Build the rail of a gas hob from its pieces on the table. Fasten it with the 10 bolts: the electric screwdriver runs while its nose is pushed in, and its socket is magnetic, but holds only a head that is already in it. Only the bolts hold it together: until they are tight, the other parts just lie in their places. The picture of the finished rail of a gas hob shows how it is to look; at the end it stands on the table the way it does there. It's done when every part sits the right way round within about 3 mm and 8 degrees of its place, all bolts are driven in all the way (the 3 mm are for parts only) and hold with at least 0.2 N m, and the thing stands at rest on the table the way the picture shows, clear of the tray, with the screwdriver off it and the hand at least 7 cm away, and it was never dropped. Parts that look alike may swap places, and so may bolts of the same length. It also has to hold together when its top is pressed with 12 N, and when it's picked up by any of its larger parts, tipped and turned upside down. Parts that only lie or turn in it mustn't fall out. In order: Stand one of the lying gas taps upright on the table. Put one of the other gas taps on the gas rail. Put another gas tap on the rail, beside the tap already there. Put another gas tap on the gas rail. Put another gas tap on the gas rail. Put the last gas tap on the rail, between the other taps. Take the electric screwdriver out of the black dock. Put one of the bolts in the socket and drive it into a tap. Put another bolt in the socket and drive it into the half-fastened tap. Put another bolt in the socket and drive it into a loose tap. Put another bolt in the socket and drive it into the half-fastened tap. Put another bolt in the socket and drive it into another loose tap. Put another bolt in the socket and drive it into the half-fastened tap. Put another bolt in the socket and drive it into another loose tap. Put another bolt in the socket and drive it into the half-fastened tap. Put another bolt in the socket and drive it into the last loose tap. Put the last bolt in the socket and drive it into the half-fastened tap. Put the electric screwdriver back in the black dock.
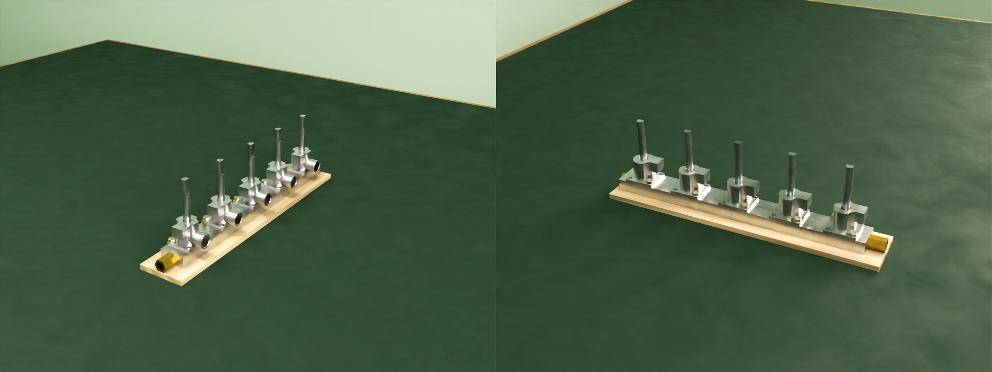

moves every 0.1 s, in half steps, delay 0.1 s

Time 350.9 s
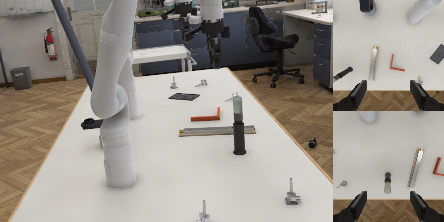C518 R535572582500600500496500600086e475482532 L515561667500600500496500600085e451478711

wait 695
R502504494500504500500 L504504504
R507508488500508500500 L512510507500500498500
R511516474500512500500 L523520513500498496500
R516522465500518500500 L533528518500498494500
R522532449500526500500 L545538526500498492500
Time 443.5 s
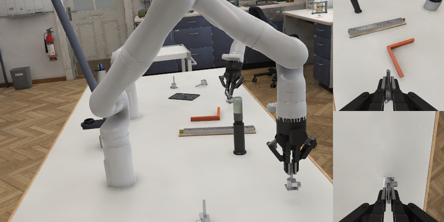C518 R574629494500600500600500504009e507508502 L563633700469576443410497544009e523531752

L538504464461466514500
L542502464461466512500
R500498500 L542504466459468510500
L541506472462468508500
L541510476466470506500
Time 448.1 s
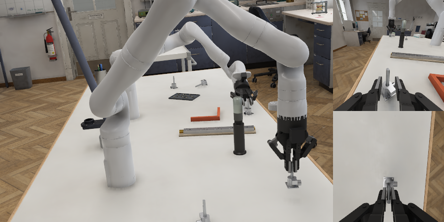C518 R576629499500600500600500499009e509508505 L581641689500527404400496499028e523567775

R531498564498520500500 L486480539512502501500
R536500576500524500500 L478470547520502499500
R544500586500528500500 L469466553528502499500
R546498594500530500500 L461458552536502498500e459368480
R541498598500532500500 L456450548544502498500
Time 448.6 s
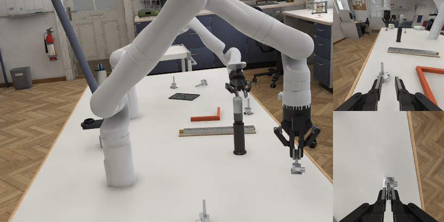C518 R586628519500600500597500475009e518509518 L574634701499546411400497500028e516545775

R535498598500532498500 L450446550550502498500
R529500601500532498500 L445448553552502498500
R525498603498532500500 L446450551552502498500
R519500605500532500500 L448450548548502498500
R513500607500534498500 L454456538542502498500
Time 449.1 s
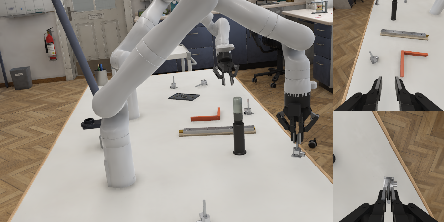C518 R593628546500600499585500448009e525511535 L560620714500580440400499499028e499508757

R507500602500534498500 L462466534534500500500
R499500602500534500500 L471476523524500499500
R491498598500534500500 L481484515516502501500
R483496597500534500500 L488492505510502500500
R475494599500534500500
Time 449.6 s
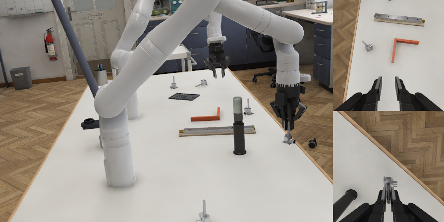C518 R592628573500600499564499423009e525511553 L553614720500590457400500499028e489496746

R467496601500534500500
R464498594500532500500
R460498590500532500500
R452498588500534500500
R444500589500532500500
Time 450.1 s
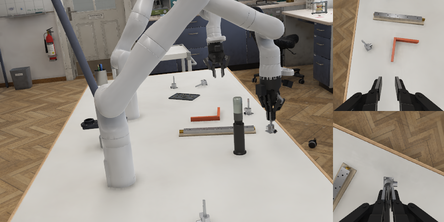C518 R582627598500600500537500407009e520509569 L553614720500591458400500500028e489496745

R440496583498532498500
R440494579498532500500
R438496581500530500500
R438504577500528500500
R441506571500526500500
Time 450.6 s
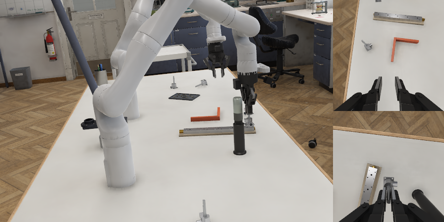C518 R566627619500600499510499400009e509506583 L553614720500591458400500500028e489496745

R447510562500524502500
R458512550500520500500
R468516537500514500500
R479516525500508500500
R491514512
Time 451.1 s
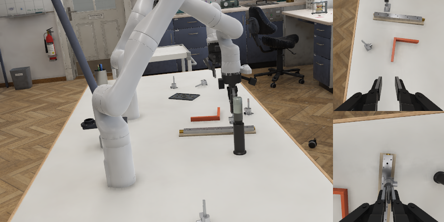C518 R555630631500600499494499400009e504506592 L553614720500591458400500500028e489496745

R498512506
hold
R500504500
hold
R500500500500502500500
hold
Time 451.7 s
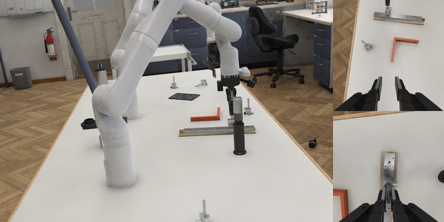C518 R555632632500600499493499400009e505507592 L553614720500591458400500500028e489496745

hold
hold
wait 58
R500502500
R500506500
R500510500502500500500
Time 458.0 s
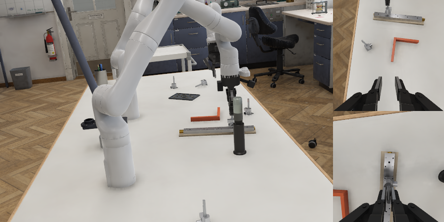C518 R555633632500600499493499400009e505507593 L553614720500591458400500500028e489496745

R500512500
R500510500502500498500
R498508502
R500504502
R500502500
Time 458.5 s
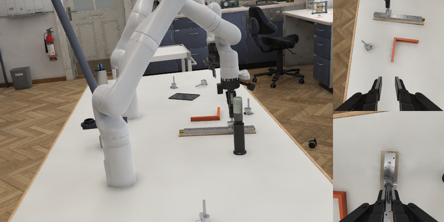C518 R555635632501600500493500400009e505508593 L553614720500591458400500500028e489496745

hold
hold
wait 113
R500502500500500500519 L502500500
L504502494502500500500
L509504486504500500500
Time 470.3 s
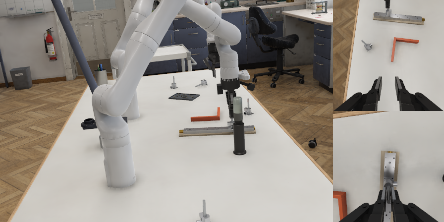C518 R555635632501600500493500400009e505508593 L553614720500591458400500499028e490496745

L513506475508500500500
L521510469512498501500
L532514455516498501500
R500498500 L541518448520498501500
R500492500 L549520438522498499500
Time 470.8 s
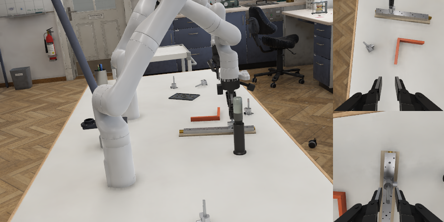C518 R555635632501600500493500400028e505508593 L559617712500594467400499498028e496497735

R502486500 L553522434524498499500
R502476500 L551522430524498499500
R500464496 L547522430524498499500
R498448492500502500500 L545520434522498499500
R497436486 L543520442520498499500
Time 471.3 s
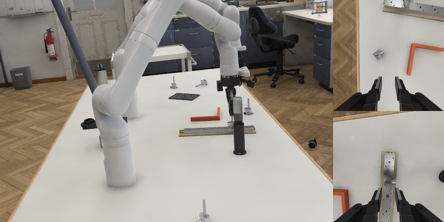C518 R555629632501600500493500400029e503504590 L572623694500599487400499496028e508502715

R491424478500504500500 L538516452518500499500
R489416469500506500500 L528514461514500501500
R484418459498508502500 L519508475510500500500
R478432449498508502500 L513506487
R473448439500510502500
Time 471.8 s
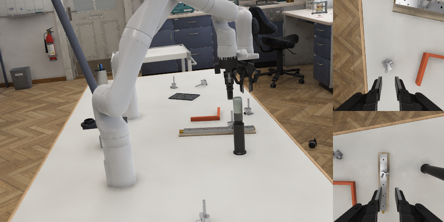C518 R552609624501600500487500401029e493494580 L580626684499600500400499496028e515508703

R467466430500512502500
R460486424500514500500
R452498422500516500500
R452508412498516500500
R450512412498516502500
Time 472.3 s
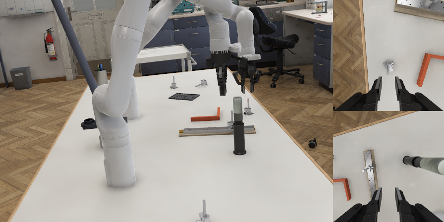C518 R542603604501600500475501403029e480485567 L581626684499600500400499496028e515508703

R448514409500516502500
R446516409500516500500
R448518409500516500500
R452518410500516500500
R458516408500518500500
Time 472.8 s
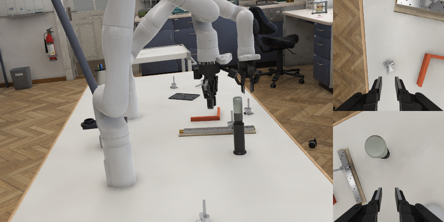C518 R528608580500600500461500408029e468480556 L581626684499600500400499496028e515508703

R460516408498516500500
R462518406498516500500
R464520406500516500500
R468520406500518500500
R470520407498518502500
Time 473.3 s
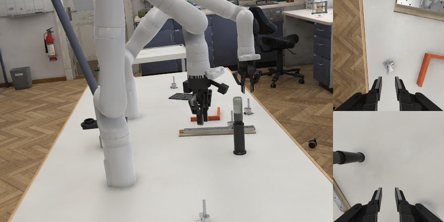C518 R518613555501600501447501415029e461479549 L581626684499600500400499496028e515508703

R475518403498516502500
R481516401500516500500
R485516401500516500500
R485516403498516500500
R487516401498516500500
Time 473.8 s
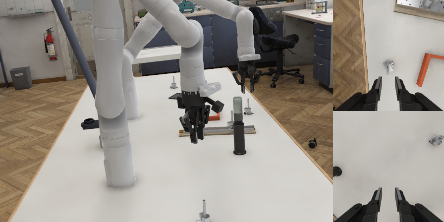C518 R513617530500600501435501424029e464479546 L581626684499600500400499496028e515508703

R489516399498518500500
R495516396498518500500
R497516396498516500500
R501518396500516500500
R503520398500516500500
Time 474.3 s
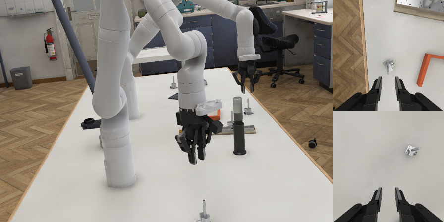C518 R511622503500600500424500435029e477482538 L581626684500600500400499496028e515508703

R503520402500516500500
R500516412498514500500
R499512428498512500500
R501508444500508500500
R500504464500506500500
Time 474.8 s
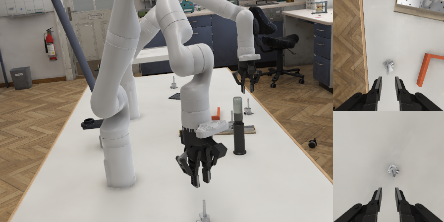C518 R511626480500600500417500445029e488488526 L581626684499600500400499496028e515508703

R501502480
R500500492498502500500
hold
hold
hold
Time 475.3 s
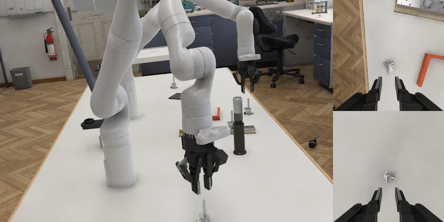C518 R511626476500600500415500447029e489488524 L581626684499600500400499496028e515508703

R500500500
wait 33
R500502500 L500502498
R500510500 L502510496502498500500
R500522500 L502522496
R502540498 L502540498500498500500
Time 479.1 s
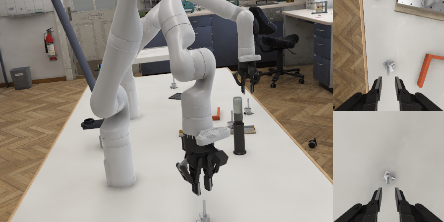C518 R511629476499600500415500447028e491489523 L581629683499600500400499495028e516509702

R502550498 L502550500500498498500
R500550500 L500552500
R500538498 L500538498500498498500
R500526500 L500524500
R500514500500500498472 L498514500500500500472
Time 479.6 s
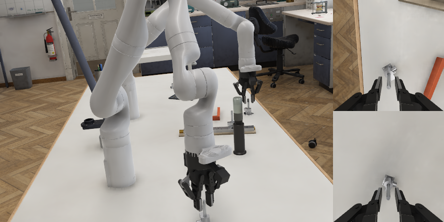C518 R512640476499600500415499447029e497494517 L581640683500600500400500493028e520514701

L502504500
hold
hold
hold
hold
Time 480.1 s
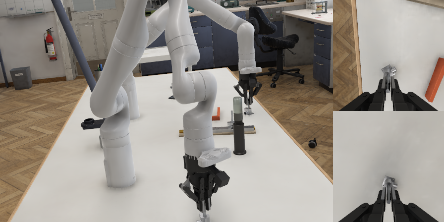C518 R512640476500600500415500447010e497494516 L581640683500600500400500493008e520514701

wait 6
R500498500 L500498500
R500490500 L500490500
R500478500 L500478500
R500462498 L502460500
R500452498 L500450500
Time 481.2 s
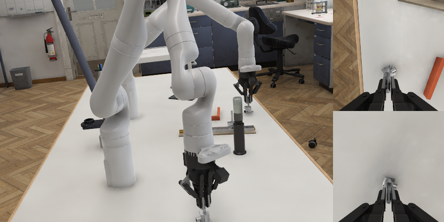C518 R512636476500600500416500446010e494492519 L581636683500600500400500494008e518512701

R500454498 L500456500
R500470502 L500470500
R500486500 L500486500
hold
hold
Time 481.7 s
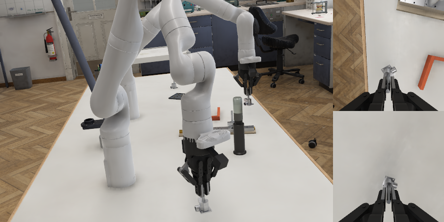C518 R512629475500600500415500447010e490489523 L581629683500600500400500493008e516509702

hold
Re486498489 Le507504528
hold
hold
R500500502
hold
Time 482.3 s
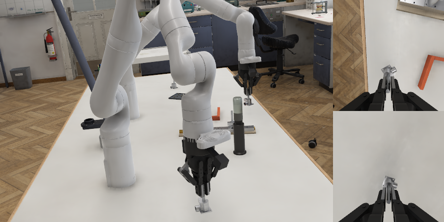C518 R512629475500600500416500447010e489489521 L581629683500600500400500494008e516510705

hold
hold
hold
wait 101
L498500496500498500500
L497502488500494500500
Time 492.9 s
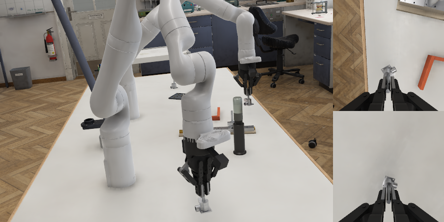C518 R512629476500600500415500447010e489489521 L581629683500600500400500493008e516510705

L493502476500490500500
L494500466500486500500
L488498453500478500500
L485498445500472500500
L481498431500468500500
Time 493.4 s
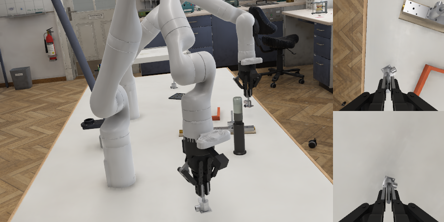C518 R512629476500600500415500447010e489489521 L579629675500600500402500479008e515510698

L482496419502464500500
L480494413502462500500
L478496413500462500500
L482496417500462500500
L482498415500462500500
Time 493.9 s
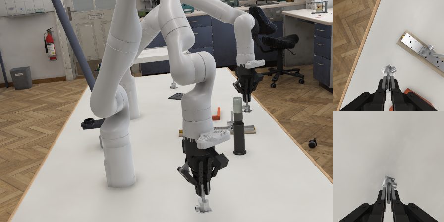C518 R512629476500600500416500447010e489489521 L574628653499600500415500448008e513511683

L482498417500464500500
L482502425500468500500
L485508437500474500500
L488512449498480500500
L494512466498486498500
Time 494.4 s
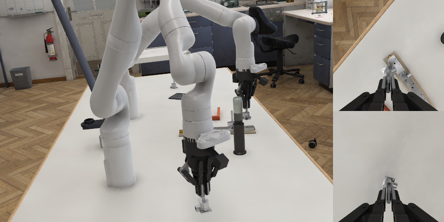C518 R512629476500600500415500447010e489489521 L570629634499600500434499425008e510515671

L497512478500490498500
L497512488500494500500
L500510496
L500506502
hold
